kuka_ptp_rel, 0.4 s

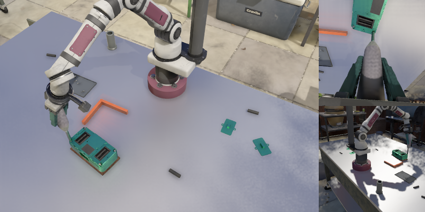R joints 7 35 83 -42 71 70, 460 -138 187, 2 -34 -94, 100 6 0, 37. Camera 783 442 936, -54 -34 -77, -52 86 -1

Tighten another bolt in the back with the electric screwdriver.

PTP_REL {A1 -0.02, A2 0.08, A3 0.10, A4 0.03, A5 -0.19, A6 0.16}
GRIP(27.4)
